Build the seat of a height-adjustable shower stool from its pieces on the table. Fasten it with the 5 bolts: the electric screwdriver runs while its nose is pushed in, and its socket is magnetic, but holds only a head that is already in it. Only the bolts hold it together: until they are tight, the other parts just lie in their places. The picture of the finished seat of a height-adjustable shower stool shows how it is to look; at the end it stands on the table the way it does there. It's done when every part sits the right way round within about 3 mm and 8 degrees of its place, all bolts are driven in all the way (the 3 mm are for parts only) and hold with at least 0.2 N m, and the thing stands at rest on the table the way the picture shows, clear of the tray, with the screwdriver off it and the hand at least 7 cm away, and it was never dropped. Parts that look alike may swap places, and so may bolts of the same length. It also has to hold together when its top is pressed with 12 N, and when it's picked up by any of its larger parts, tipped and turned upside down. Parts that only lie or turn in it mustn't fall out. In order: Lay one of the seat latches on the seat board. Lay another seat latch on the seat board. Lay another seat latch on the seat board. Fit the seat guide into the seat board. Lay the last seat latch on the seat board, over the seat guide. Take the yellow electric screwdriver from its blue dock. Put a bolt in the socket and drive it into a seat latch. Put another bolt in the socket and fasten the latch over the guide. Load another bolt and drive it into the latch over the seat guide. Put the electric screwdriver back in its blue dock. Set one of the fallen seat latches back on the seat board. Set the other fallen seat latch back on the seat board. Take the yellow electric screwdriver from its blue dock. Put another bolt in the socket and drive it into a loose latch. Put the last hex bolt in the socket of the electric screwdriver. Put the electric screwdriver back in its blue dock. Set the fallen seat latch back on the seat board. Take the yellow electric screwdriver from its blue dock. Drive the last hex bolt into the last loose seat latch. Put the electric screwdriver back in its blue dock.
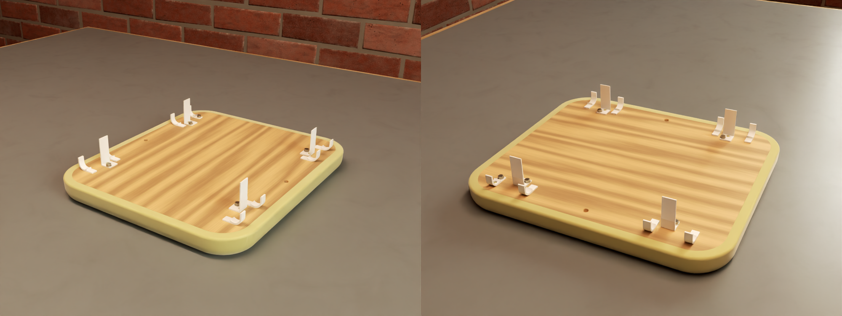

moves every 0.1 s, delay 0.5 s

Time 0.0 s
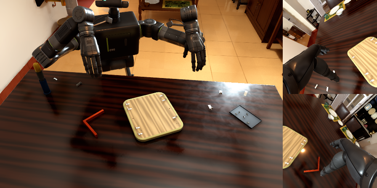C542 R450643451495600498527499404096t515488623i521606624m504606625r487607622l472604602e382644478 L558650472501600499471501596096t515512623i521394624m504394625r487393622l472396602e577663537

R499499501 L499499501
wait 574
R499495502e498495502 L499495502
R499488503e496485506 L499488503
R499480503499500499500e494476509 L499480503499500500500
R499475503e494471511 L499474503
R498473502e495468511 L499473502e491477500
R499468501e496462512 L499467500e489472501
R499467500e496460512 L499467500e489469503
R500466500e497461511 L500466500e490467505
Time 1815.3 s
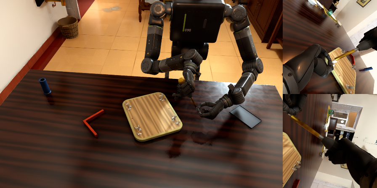C542 R539677437422547459542490410000t515555618i524548625m505538619r490539573l478537570e513691519 L571708445407524528523479595000t518459605i519450608m507456564r490458557l478459552e666693518

Ll500500501
hold
Ri496488495
hold
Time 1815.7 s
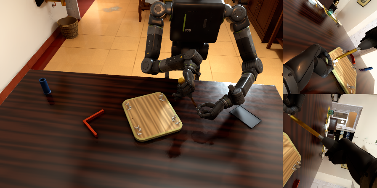C542 R539677437422547459542490410000t515555618i524549625m505538619r490539573l478537570e513691519 L572709445407524528523479595000t518459606i520449608m507456566r490458559l479459553e666693519

hold
Ri495490496 Lm500500501r500500501
Ll501501500
Ri495489495
hold
Ri496488495
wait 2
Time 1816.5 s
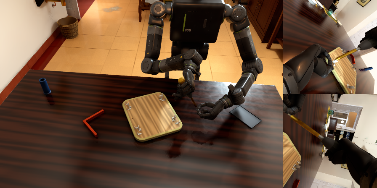C542 R539677437422547459542490410000t515554618i525549625m505538619r490539573l478537570e513691519 L572709445407524528523479595000t518459606i520449608m507456567r490458560l478459554e666693519

hold
hold
hold
hold
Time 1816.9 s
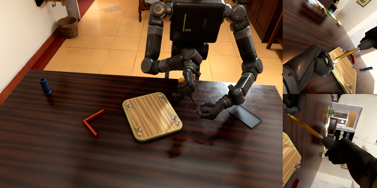C542 R539677437422547459542490410000t515554618i525548625m505538619r490539573l478537570e513691519 L572709445407524528523479595000t518459606i520449608m507456568r490458560l479460554e666693519

Rt501511495
hold
hold
hold
Rt502511494
hold
hold
Rt502510495
hold
Ri495488495
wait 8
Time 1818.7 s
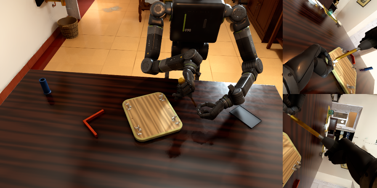C542 R539677437422547459542490410000t516554618i526547625m505538619r490539573l478537570e513691519 L572709445407524528523479595000t518459606i520449608m507456568r490458560l479460554e666693519

Rt502511495
hold
Ri493488495
hold
Rt503511494
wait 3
Ri493488494
hold
hold
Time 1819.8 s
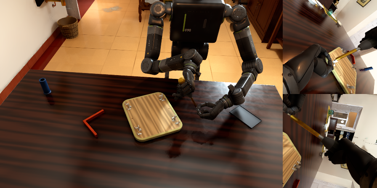C542 R539677437422547459542490410000t516554618i526547625m505538619r490539573l478537570e513691519 L572709445407524528523479595000t518459606i520449608m507456568r490458560l479460554e666693519

Ri494487494
Rt504512494
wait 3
Rt504511494
hold
hold
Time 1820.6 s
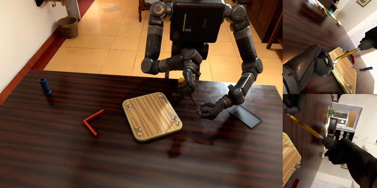C542 R539677437422547459542490410000t515554618i526547625m505538619r490539573l478537570e513691519 L572709445407524528523479595000t518459606i520449608m507456568r490458560l479460554e666693519

hold
Rt505511495
hold
hold
Rt505512494
Ri493487494
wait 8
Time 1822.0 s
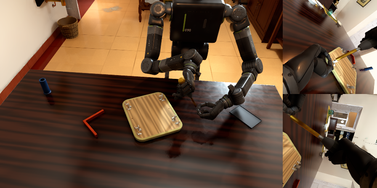C542 R539677437422547459542490410000t515554618i524547625m505538619r490539573l478537570e513691519 L572709445407524528523479595000t518459606i520449608m507456568r490458560l479460554e666693519

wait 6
Rt506512494
hold
hold
hold
hold
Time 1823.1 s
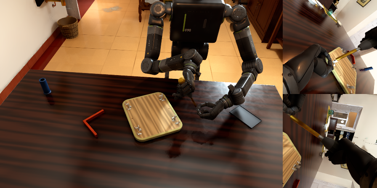C542 R539677437422547459542490410000t515554618i524547625m505538619r490539573l478537570e513691519 L572709445407524528523479595000t518459606i520449608m507456568r490458560l479460554e666693519

hold
hold
hold
hold
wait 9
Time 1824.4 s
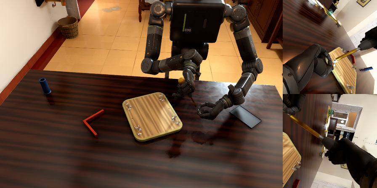C542 R539677437422547459542490410000t515554618i524547625m505538619r490539573l478537570e513691519 L572709445407524528523479595000t518459606i520449608m507456568r490458560l479460554e666693519

R499498501
R490498498499497502500 L497498500498501497500
R478498494498494505500 L494498498495503492500
R466499490497491507500 L491497497492505488500
R459500486496489509500 L489497497491506486500
R457500484496488510500 L488497498490506485500
R457499484496488510500 L488497498490506484500
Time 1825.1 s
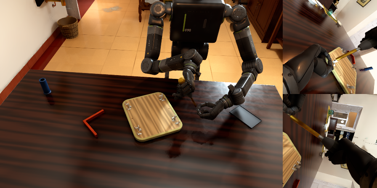C542 R539677437422547459542490410000t515554618i524547625m505538619r490539573l478537570e513691519 L572709445407524528523479595000t518459606i520449608m507456568r490458560l479460554e666693519

R457498485496488510500 L489496497490506484500
R457498485495488510500e454481519 L490497497490506484500
R456499485495487510500 L489497498490506485500
R454500484496487510500 L489497498490506485500
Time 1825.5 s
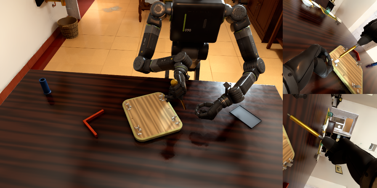C542 R527677432423537448553492416000t515554618i524547625m505538619r490539573l478537570e499690523 L569709444414540531527485595000t518459606i520449608m507456568r490458560l479460554e665689513

R458502485496488509500 L489497498490506484500
R463505486496490508500 L489497498490506484500
R476513491498493506500 L489498498490506485500
R488521495499496503500 L489498498490507485500
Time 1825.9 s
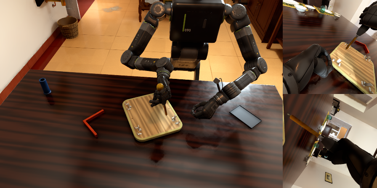C542 R509677424429521433568497427000t515554618i524547625m505538619r490539573l478537570e480684530 L564709443428563530532492594000t518459606i520449608m507456568r490458560l479460554e663684505

R498523499500498501500 L489498498490507485500
R501519501 L489498498490506485500
R501510501 L489498499490506484500
L489498499490506484500
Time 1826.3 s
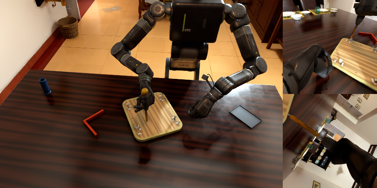C542 R492678417439507421579503439000t515554618i524547625m505538619r490539573l478537570e467676537 L560709441448581525539497592000t518459606i520449608m507456568r490458560l479460554e657679498

L489499499490506485500
L489499499490506486500
Rt507513494 L492499499492505488500
L494499500494503492500
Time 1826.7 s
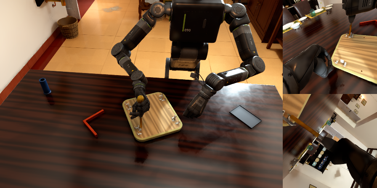C542 R489687415442504419582506442000t515554618i524547625m505538619r490539573l478537570e468680540 L556709439469594517548500588000t518459606i520449608m507456568r490458560l479460554e649674493

L498500501497501496500
L500499501
hold
Rt507513493
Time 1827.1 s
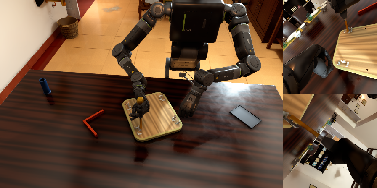C542 R488688415442504419581506442000t515554618i524547625m505538619r490539573l478537570e469680540 L551709438492600504556501583000t518459606i520449608m507456568r490458560l479460554e640669488

hold
hold
hold
hold
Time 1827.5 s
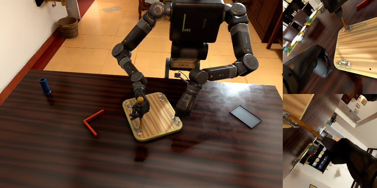C542 R488688415442504419581506442000t515554618i524547625m505538619r490539573l478537570e469680540 L550709438500600499558501582000t518459606i520449608m507456568r490458560l479460554e637667487

hold
hold
hold
hold
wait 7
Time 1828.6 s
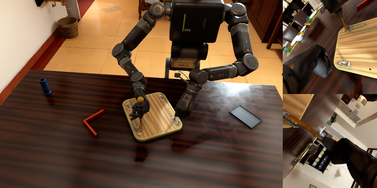C542 R488688415442504419581506442000t515554618i524547625m505538619r490539573l478537570e469680540 L550709438500600499558501582000t518459606i520449608m507456568r490458560l479460554e637667487

hold
hold
hold
hold
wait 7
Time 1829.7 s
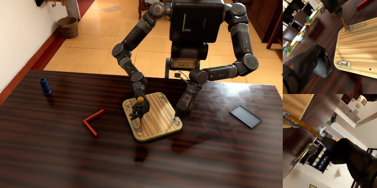C542 R488688415442504419581506442000t515554618i524547625m505538619r490539573l478537570e469680540 L550709438500600499558501582000t518459606i520449608m507456568r490458560l479460554e637667487

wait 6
Ri494486493
hold
hold
Ri495488494
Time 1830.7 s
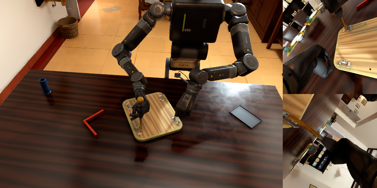C542 R488688415442504419581506442000t515554618i524547625m505538619r490539573l478537570e469680540 L550709438500600499558501582000t518459606i520449608m507456568r490458560l479460554e637667487

hold
hold
hold
hold
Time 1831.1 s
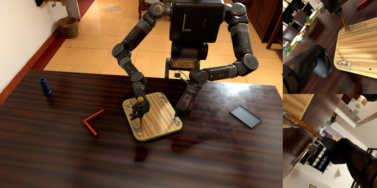C542 R488688415442504419581506442000t515554618i524546624m505538619r490539573l478537570e469680540 L550709438500600499558501582000t518459606i520449608m507456568r490458560l479460554e637667487

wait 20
Rt507513493
hold
hold
hold
hold
hold
hold
hold
hold
Ri495489495
hold
Ri494488494
Ri493486494
hold
hold
hold
hold
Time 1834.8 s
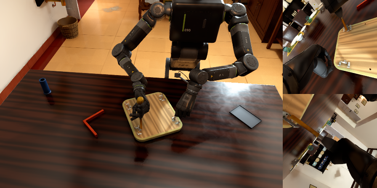C542 R488688415442504419581506442000t516555618i526547625m505538619r490539573l478537570e469680540 L550709438500600499558501582000t518459606i520449608m507456568r490458560l479460554e637667487

hold
hold
hold
hold
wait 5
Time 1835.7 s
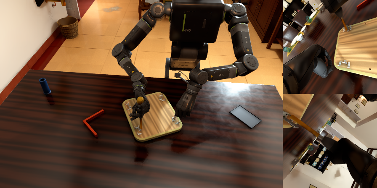C542 R488688415442504419581506442000t516555618i524547625m505538619r490539573l478537570e469680540 L550709438500600499558501582000t518459606i520449608m507456568r490458560l479460554e637667487

hold
hold
hold
hold
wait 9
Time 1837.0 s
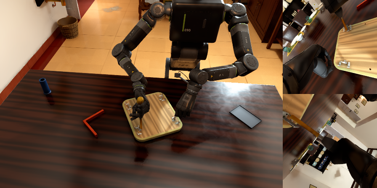C542 R488688415442504419581506442000t516555618i524547625m505538619r490539573l478537570e469680540 L550709438500600499558501582000t518459606i520449608m507456568r490458560l479460554e637667487

hold
hold
hold
hold
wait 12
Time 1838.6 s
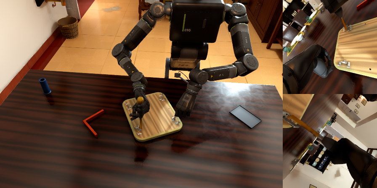C542 R488688415442504419581506442000t516555618i524547625m505538619r490539573l478537570e469680540 L550709438500600499558501582000t518459606i520449608m507456568r490458560l479460554e637667487

hold
hold
hold
hold
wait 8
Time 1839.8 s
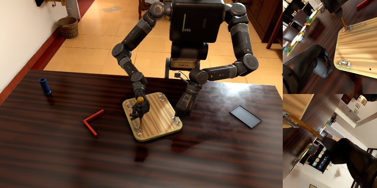C542 R488688415442504419581506442000t516555618i524547625m505538619r490539573l478537570e469680540 L550709438500600499558501582000t518459606i520449608m507456568r490458560l479460554e637667487

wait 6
R500497501
R498497500
hold
hold
hold
hold
hold
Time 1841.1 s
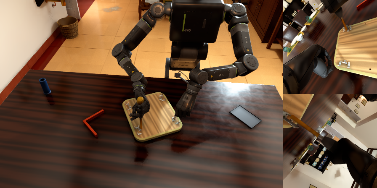C542 R488688415442504419581506442000t516555618i524547625m505538619r490539573l478537570e469680540 L550709438500600499558501582000t518459606i520449608m507456568r490458560l479460554e637667487

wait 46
Ri494486493
hold
hold
hold
hold
hold
hold
hold
hold
hold
Ri495488494
hold
hold
hold
hold
hold
hold
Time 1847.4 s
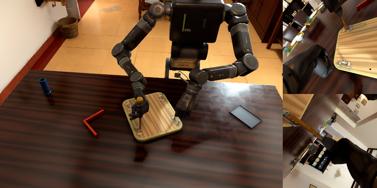C542 R487688415442504419581506442000t515555618i523547624m505538619r490539573l478537570e468680540 L550709438500600499558501582000t518459606i520449608m507456568r490458560l479460554e637667487

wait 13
Ri496488495
hold
hold
R501499501i493487494
R501500501
Rt506512493i493486493
R502499502
R502499502i494487494
Ri497488494
R501499501
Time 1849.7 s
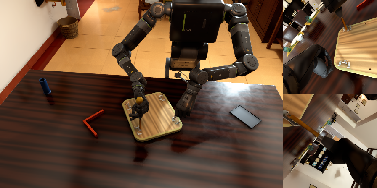C542 R487688415442504419581506442000t516555618i526547625m505538619r490539573l478537570e468680540 L550709438500600499558501582000t518459606i520449608m507456568r490458560l479460554e637667487

hold
R501499501
hold
hold
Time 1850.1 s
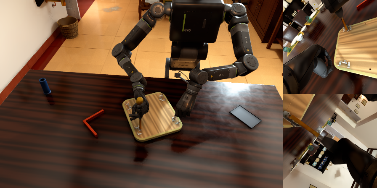C542 R488689415442504419581506442000t515555618i523547625m505538618r490539573l478537570e469681540 L550709438500600499558501582000t518459606i520449608m507456568r490458560l479460554e637667487

hold
hold
hold
hold
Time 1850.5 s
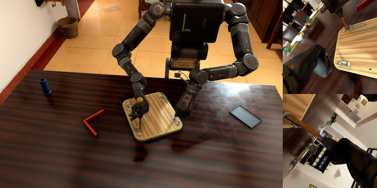C542 R488689415442504419581506442000t513553618i521548625m505537618r490539573l478537570e469681540 L550709438500600499558501582000t518459606i520449608m507456568r490458560l479460554e637667487

hold
hold
Rt508513493
Ri499487494
hold
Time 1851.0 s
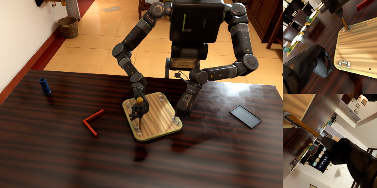C542 R488689415442504419581506442000t513553618i521548625m505537618r490539573l478537570e469681540 L550709438500600499558501582000t518459606i520449608m507456568r490458560l479460554e637667487

hold
hold
hold
hold
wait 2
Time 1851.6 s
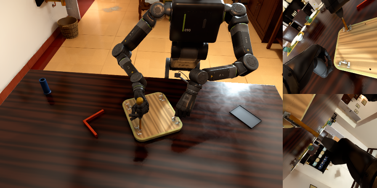C542 R488689415442504419581506442000t513553618i519548625m505537617r490539573l478537570e469681540 L550709438500600499558501582000t518459606i520449608m507456568r490458560l479460554e637667487

hold
Rt508513493
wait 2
Rt508513494
R501498500
hold
R501498499
hold
R502498500t507513493
hold
R502498502t507513494
